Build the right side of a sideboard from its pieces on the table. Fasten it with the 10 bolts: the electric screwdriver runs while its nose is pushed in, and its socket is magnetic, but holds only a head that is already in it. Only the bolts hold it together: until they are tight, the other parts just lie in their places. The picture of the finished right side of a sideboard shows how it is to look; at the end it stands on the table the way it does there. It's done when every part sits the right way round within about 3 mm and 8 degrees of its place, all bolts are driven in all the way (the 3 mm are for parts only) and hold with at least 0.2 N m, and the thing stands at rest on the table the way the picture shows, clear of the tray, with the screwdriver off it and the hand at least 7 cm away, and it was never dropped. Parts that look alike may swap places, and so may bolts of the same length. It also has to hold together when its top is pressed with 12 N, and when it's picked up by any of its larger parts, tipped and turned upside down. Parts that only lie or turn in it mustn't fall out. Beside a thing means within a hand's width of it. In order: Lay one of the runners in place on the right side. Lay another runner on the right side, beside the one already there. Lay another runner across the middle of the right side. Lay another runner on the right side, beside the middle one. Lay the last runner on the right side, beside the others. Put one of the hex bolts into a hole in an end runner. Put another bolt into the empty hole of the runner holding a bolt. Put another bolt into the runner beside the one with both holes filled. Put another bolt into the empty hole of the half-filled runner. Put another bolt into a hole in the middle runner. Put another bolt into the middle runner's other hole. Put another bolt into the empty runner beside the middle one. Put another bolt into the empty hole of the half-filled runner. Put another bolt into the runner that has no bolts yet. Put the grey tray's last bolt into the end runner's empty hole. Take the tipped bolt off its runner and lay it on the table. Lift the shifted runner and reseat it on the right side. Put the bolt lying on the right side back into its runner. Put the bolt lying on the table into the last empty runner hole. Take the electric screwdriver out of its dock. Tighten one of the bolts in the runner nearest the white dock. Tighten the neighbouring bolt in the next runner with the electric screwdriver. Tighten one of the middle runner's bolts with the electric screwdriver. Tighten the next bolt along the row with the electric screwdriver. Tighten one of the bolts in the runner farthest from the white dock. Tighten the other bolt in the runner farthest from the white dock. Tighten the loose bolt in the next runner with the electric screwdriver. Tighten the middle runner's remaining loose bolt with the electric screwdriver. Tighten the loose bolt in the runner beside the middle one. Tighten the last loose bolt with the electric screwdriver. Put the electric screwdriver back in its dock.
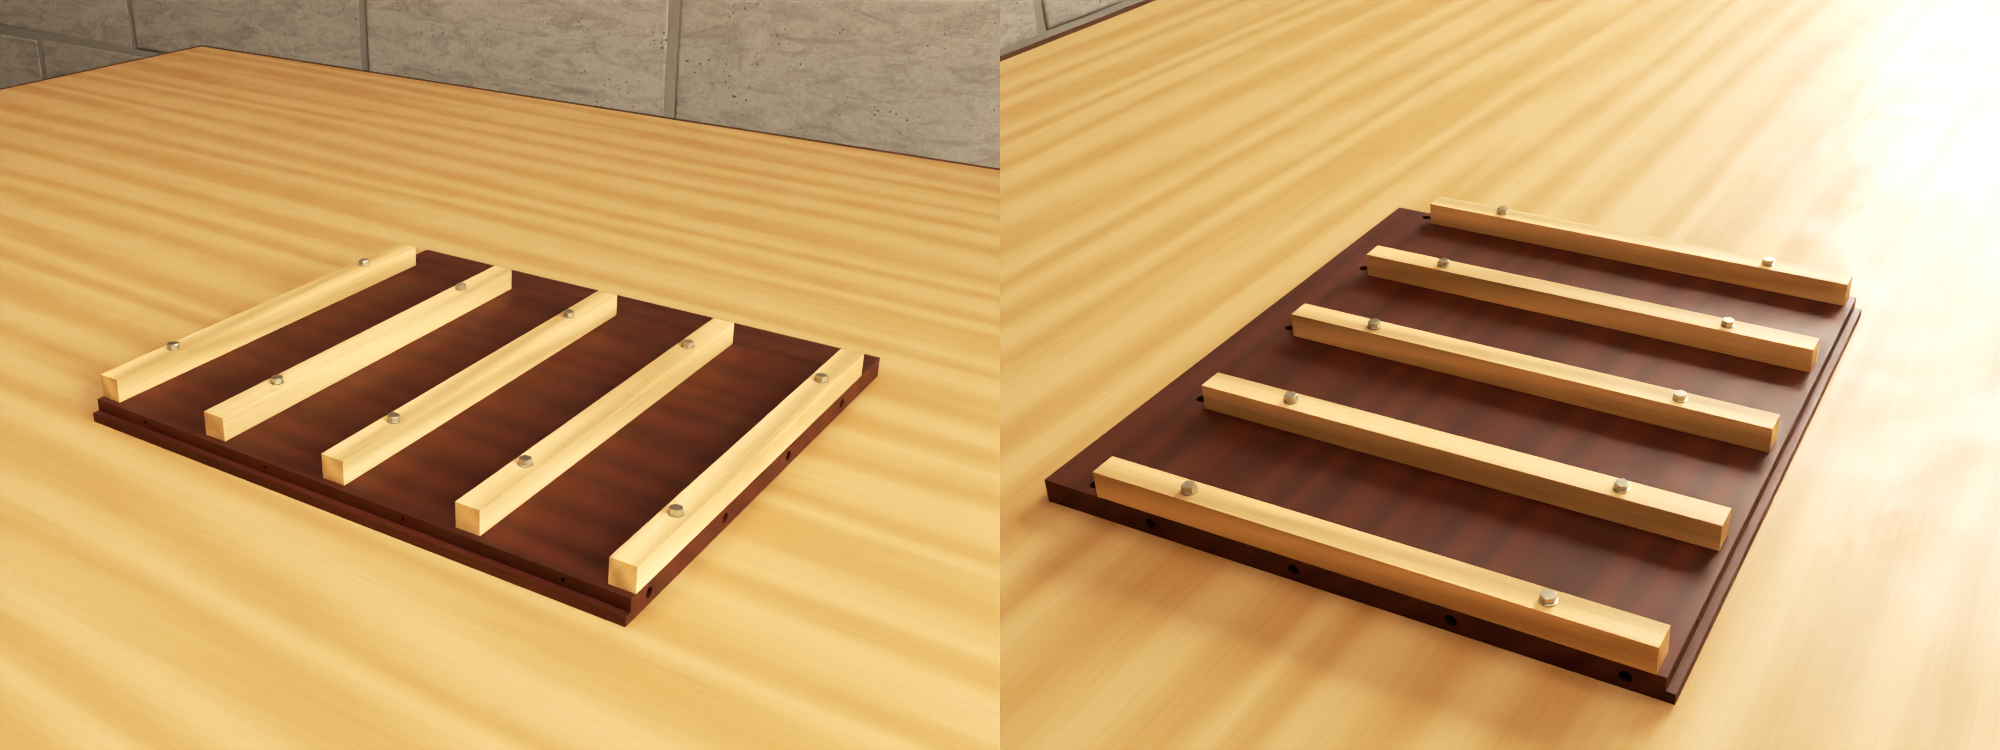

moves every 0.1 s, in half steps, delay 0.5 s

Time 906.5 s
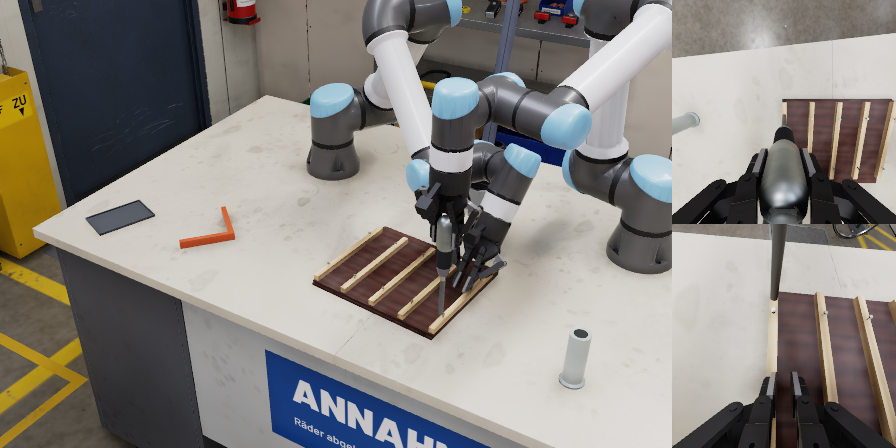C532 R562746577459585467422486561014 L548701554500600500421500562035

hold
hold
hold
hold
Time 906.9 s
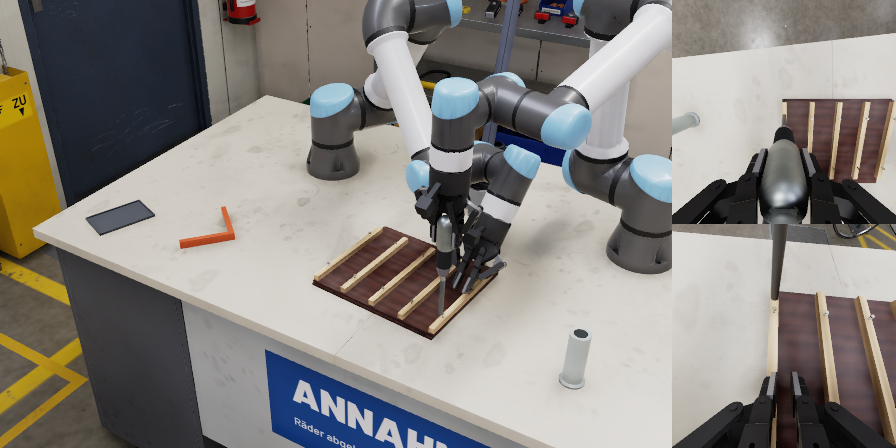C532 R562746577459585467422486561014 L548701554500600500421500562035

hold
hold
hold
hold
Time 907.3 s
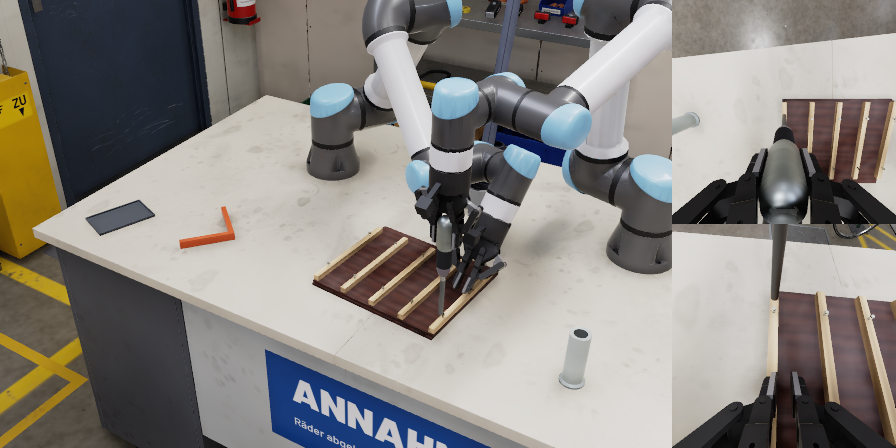C532 R562746577459585466422486561014 L548701554500600500421500562035

hold
hold
hold
hold
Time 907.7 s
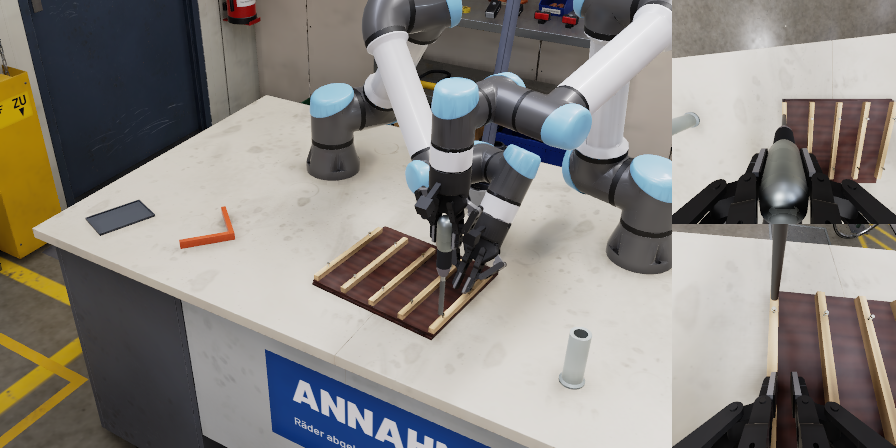C532 R562746577459585466422486561014 L548701554500600500421500562035

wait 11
L502500503
L504500507
L508502509
L508504509
L507506508
L503506505
L501508502
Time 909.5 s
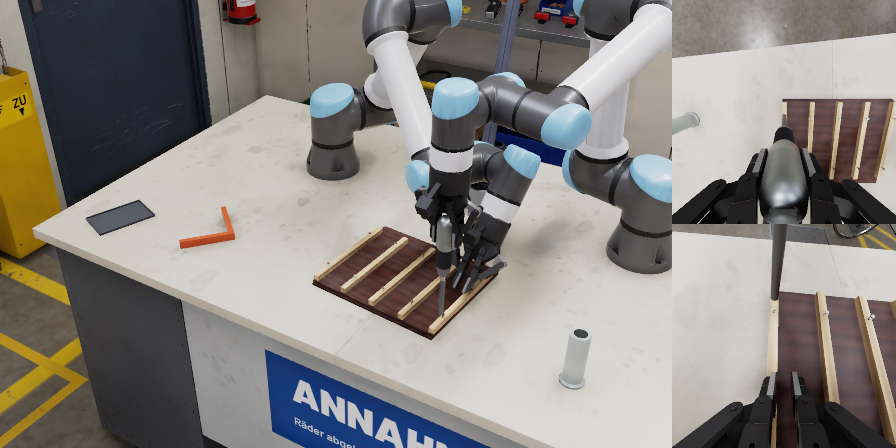C532 R562746577459585466422486561014 L548702554500600500421500562035

L501508502
L501510502
L501512502
L500512500
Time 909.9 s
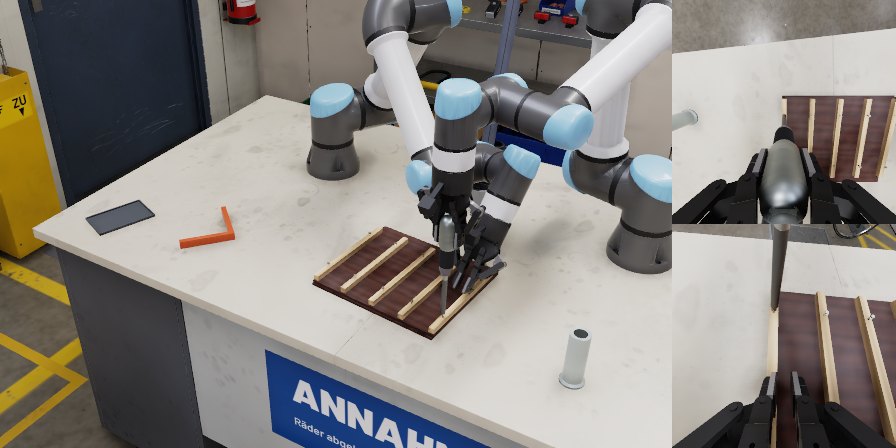C532 R562746577459585466422486561014 L550703556500600500421500562035

L500510500
hold
hold
hold
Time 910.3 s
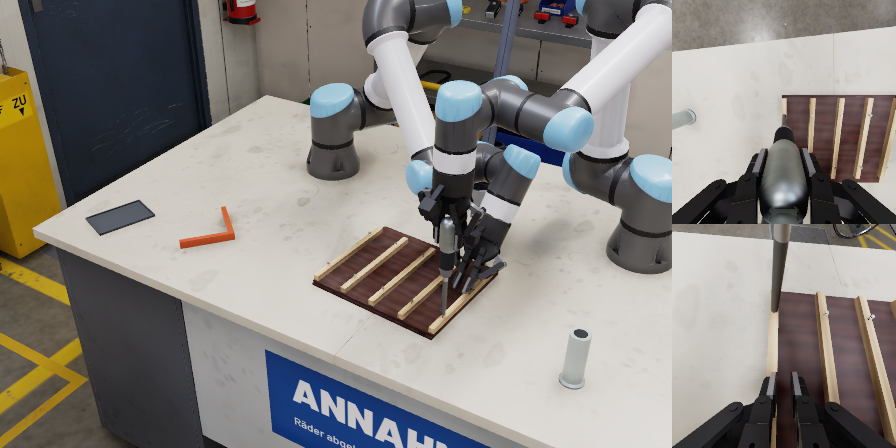C532 R562746577459585466422486561014 L550704556500600500421500562035

hold
hold
hold
hold
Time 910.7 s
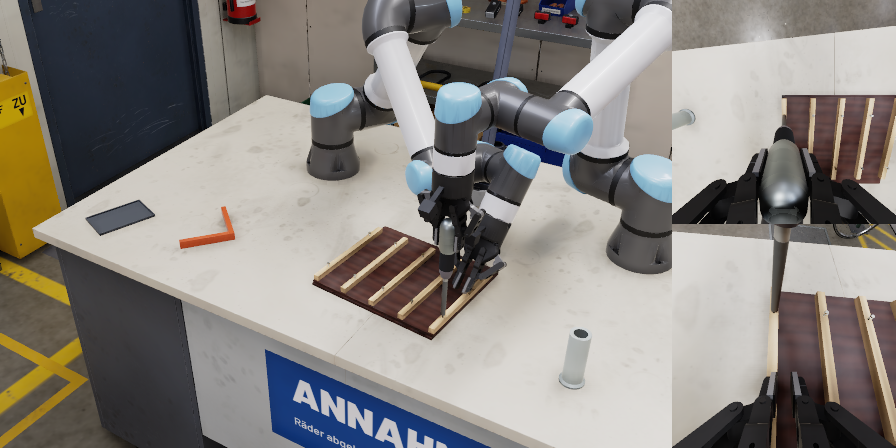C532 R562746577459585466422486561014 L549705556500600500421500562035

hold
hold
hold
hold
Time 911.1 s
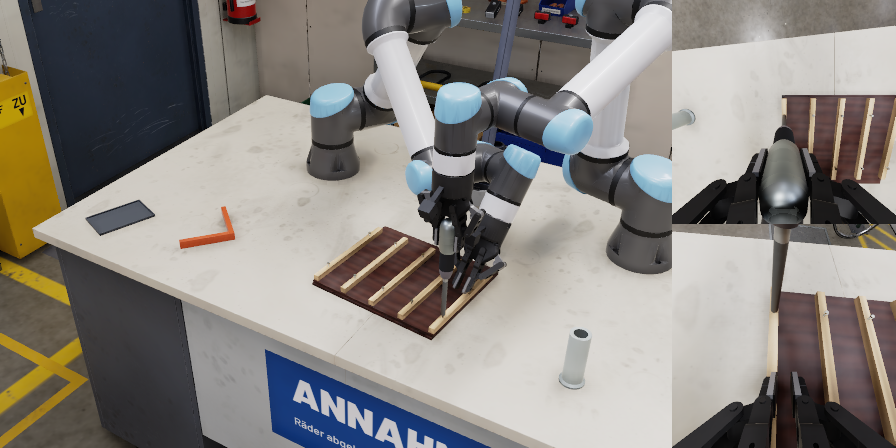C532 R562746577459585466422486561014 L549705556500600500421500562035

hold
hold
L500508500
hold
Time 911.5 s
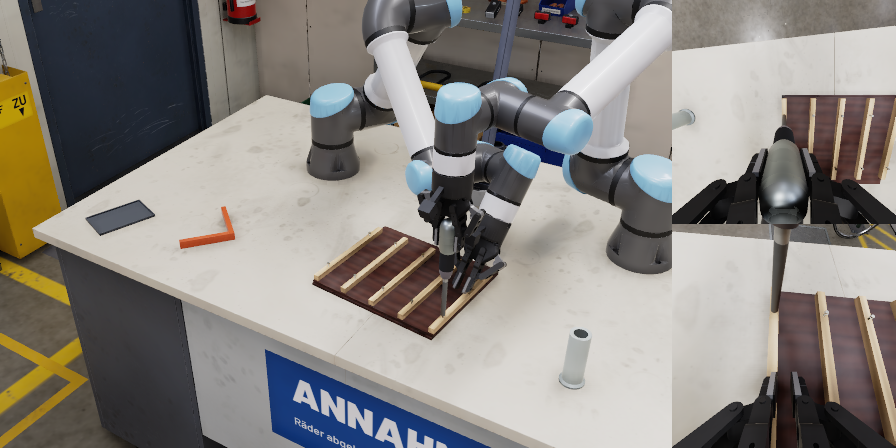C532 R562746577459585466422486561014 L549705556500600500421500562035

L501508502
hold
L500508500
hold
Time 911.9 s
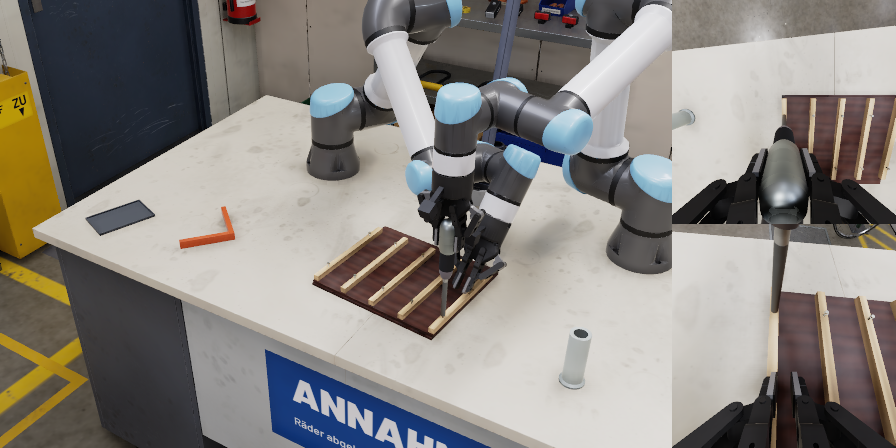C532 R562746577459585466422486561014 L549705556500600500421500562035

hold
hold
hold
L500508500
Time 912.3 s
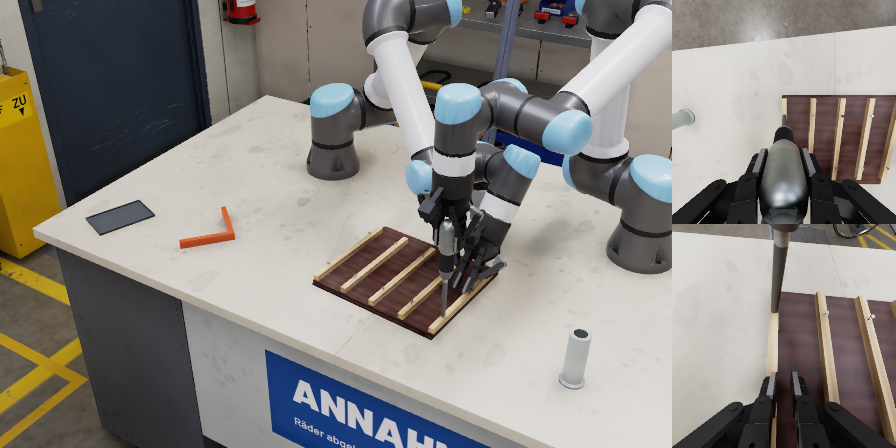C532 R562746577459585466422486561014 L549705556500600500421500562035

hold
L501508502
L501508502
hold
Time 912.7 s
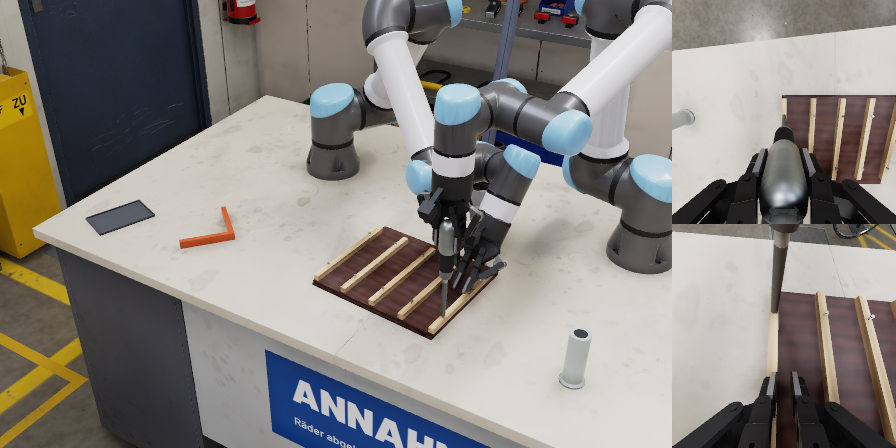C532 R562746577459585466422486561014 L549705556500600500421500562035

L500508500
hold
hold
hold
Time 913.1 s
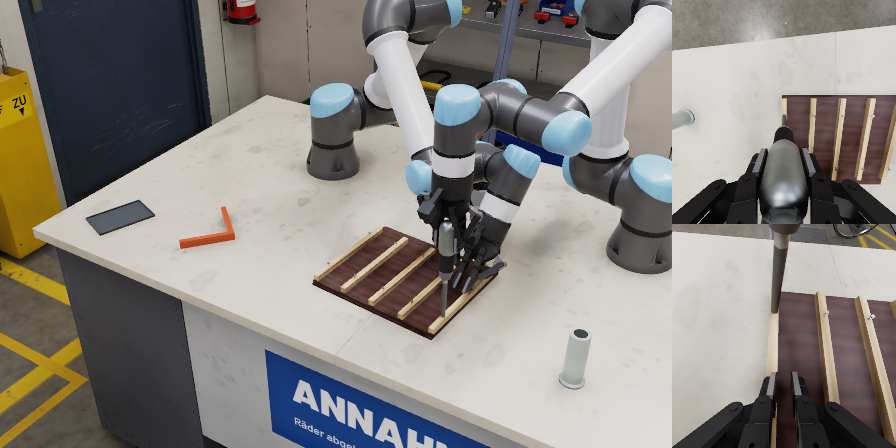C532 R562746577459585466422486561014 L549705556500600500421500562035

hold
hold
L500508500
hold
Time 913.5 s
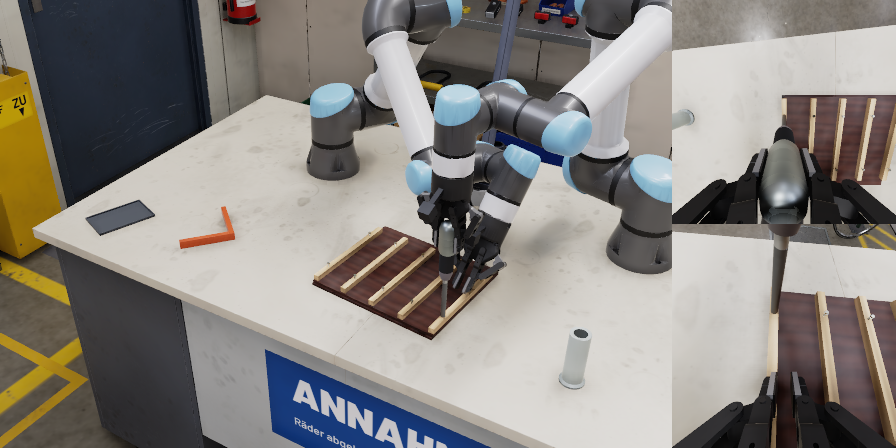C532 R562746577459585466422486561014 L549706556500600500421500562035

L502508499
hold
hold
hold
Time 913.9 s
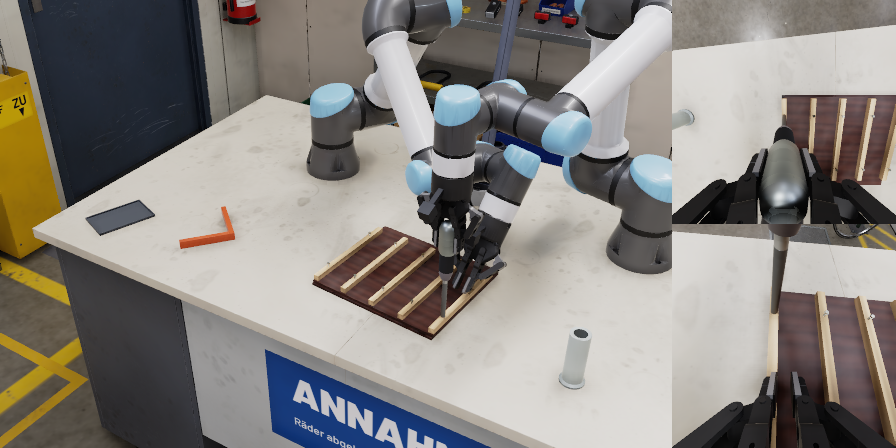C532 R562746577459585467422486561014 L549706556500600500421500562035

L501508502
hold
hold
L500508500
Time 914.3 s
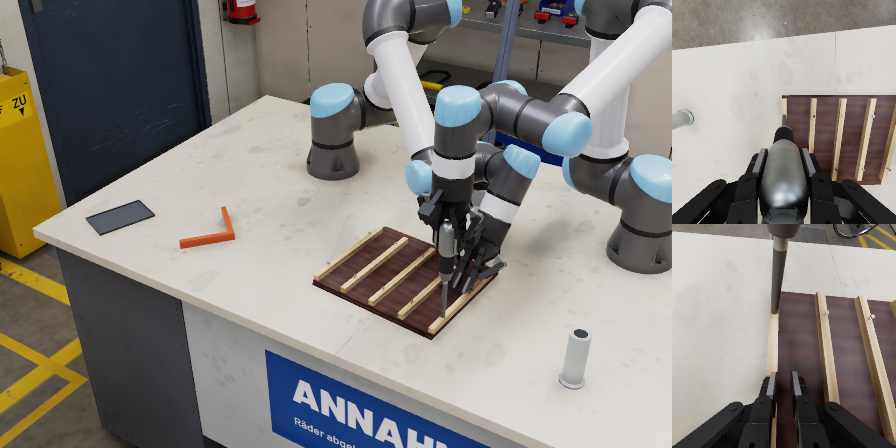C532 R562746577459585467422486561014 L549706556500600500421500562035

hold
hold
hold
hold
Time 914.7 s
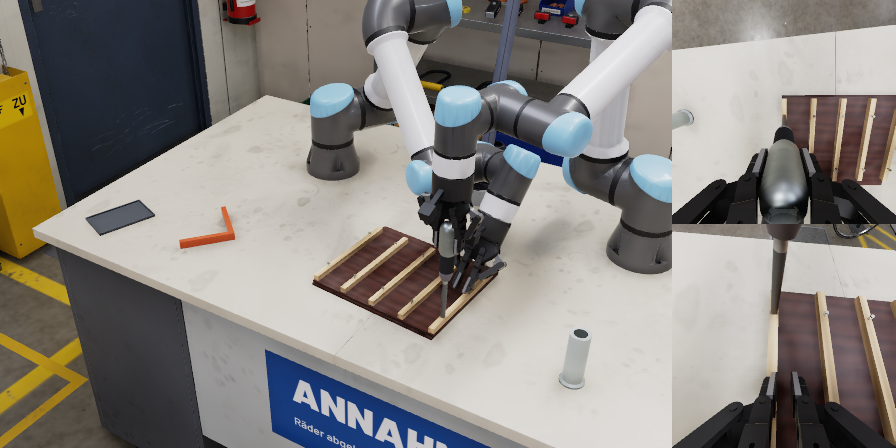C532 R562746577459585466422486561014 L549706556500600500421500562035

L500508500
L500510500
hold
hold
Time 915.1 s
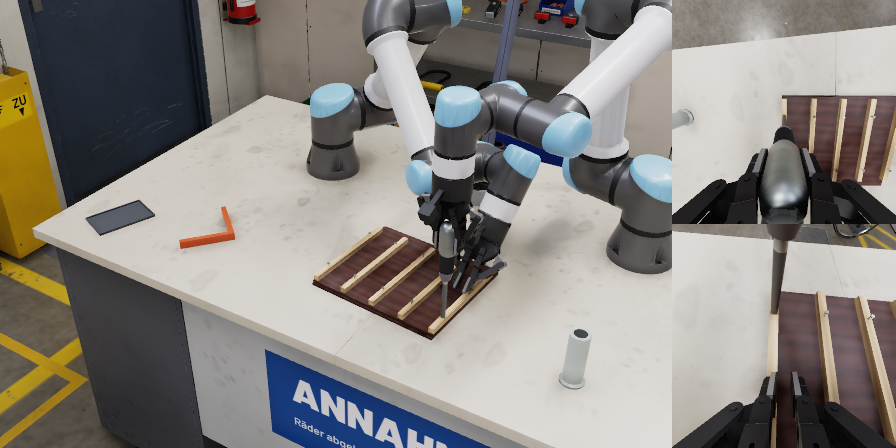C532 R562746577459585467422486561014 L549706556500600500421500562035

hold
hold
hold
hold
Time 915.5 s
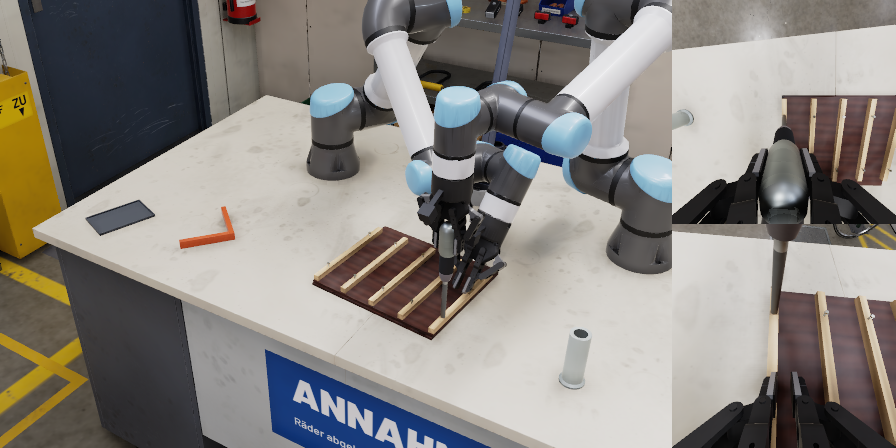C532 R562746577459585467422486561014 L549706556500600500421500562035

hold
hold
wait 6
L501506502
L501500502
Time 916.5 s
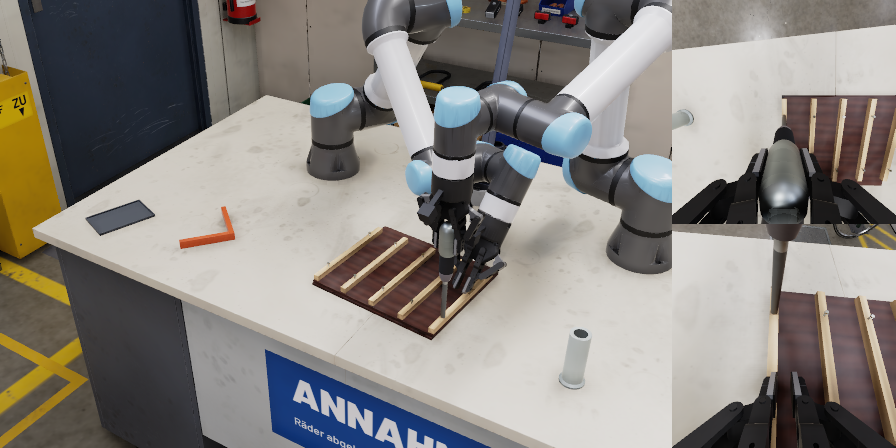C532 R562746577459585467422486561014 L549706556500600500421500562035

L498488504
L492478507
R497498499 L478474513501500502500
R496492500 L458476520
R486486511 L447486529
R472480524 L442496532
R456484536 L449502528
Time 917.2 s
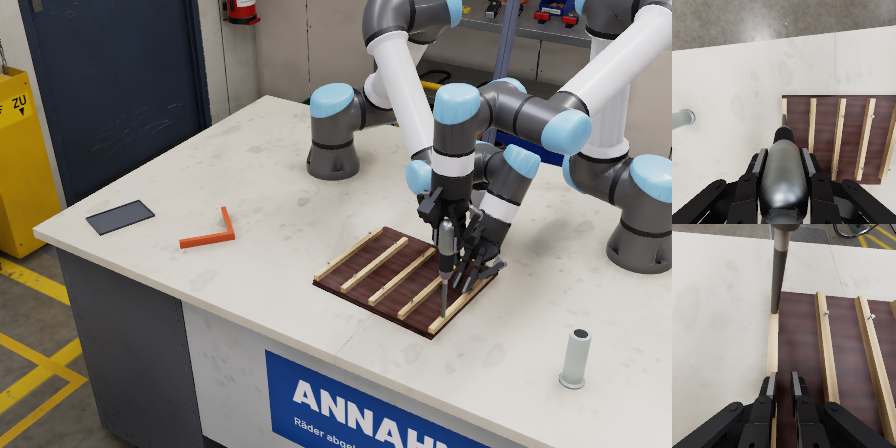C532 R562746577459585467422486561014 L549704557500600500421500562035

R443496548 L464504521
R448508545 L481502511
R463514531 L493500504
R480516514
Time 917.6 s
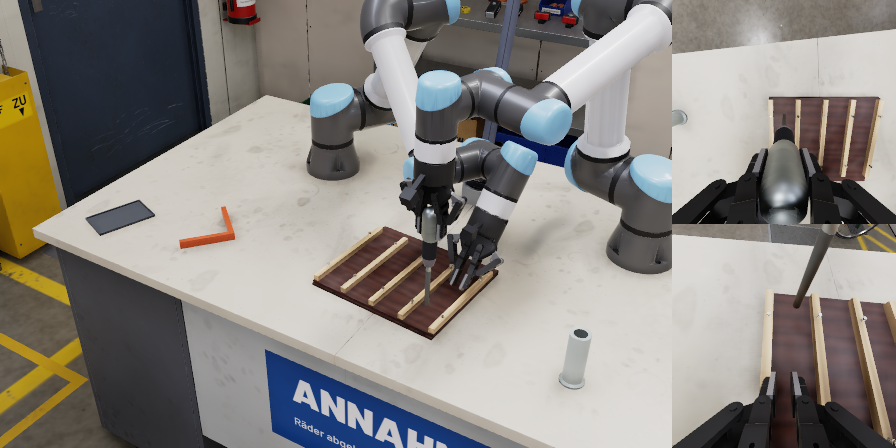C532 R558744579459585467422486561014 L538701562500600500421500562035

R493514504
R498510501
R499506498 L500498500
hold
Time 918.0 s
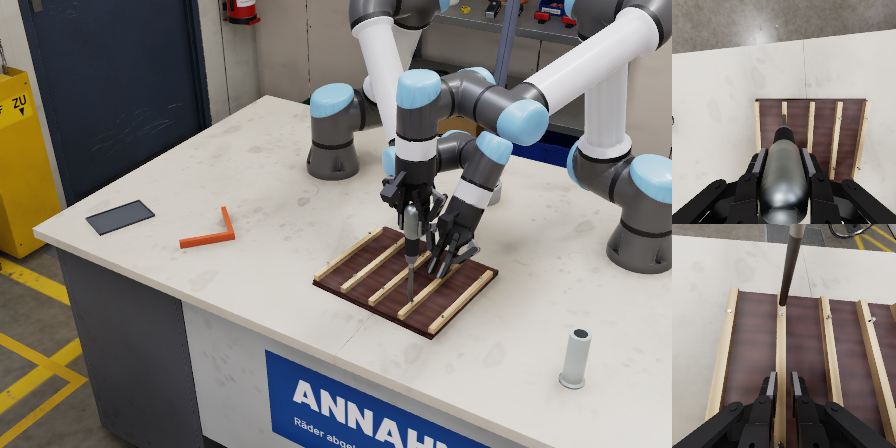C532 R548744588459585466422487561014 L533702565500600500421500562035

hold
hold
hold
hold
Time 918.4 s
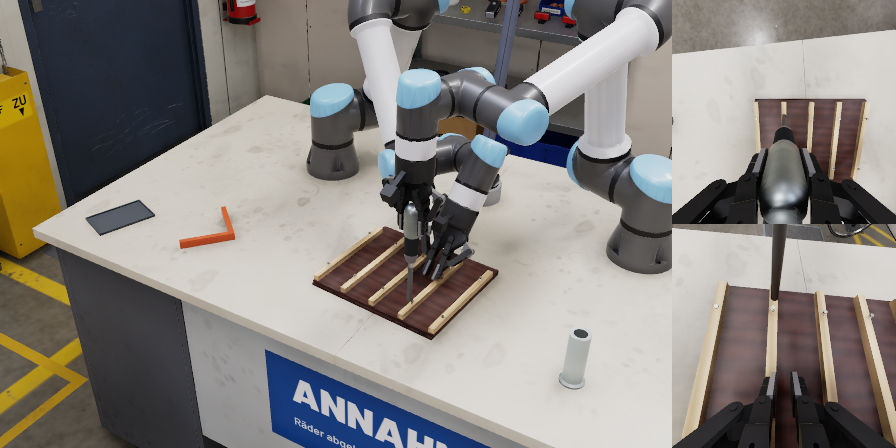C532 R547746589459585466422487561014 L533702565500600500421500562035

hold
hold
hold
hold
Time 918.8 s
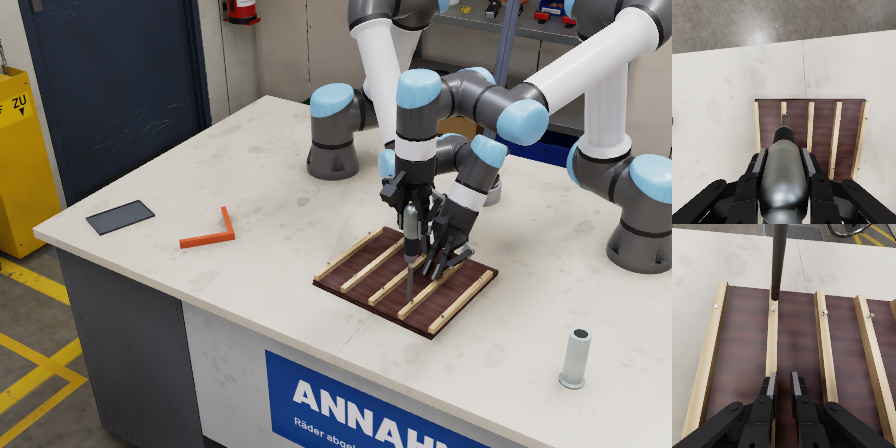C532 R547746589459585466422486561014 L533702565500600500421500562035

hold
hold
hold
hold
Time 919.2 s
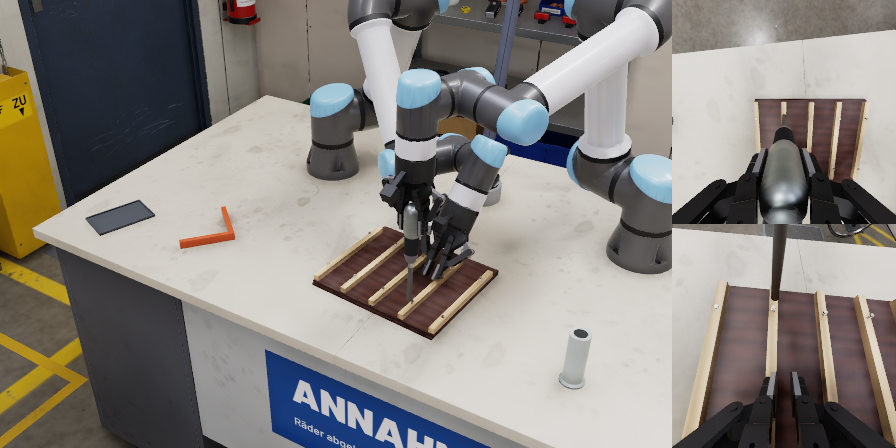C532 R547746589459585467422486561014 L533702565500600500421500562035

hold
hold
hold
hold
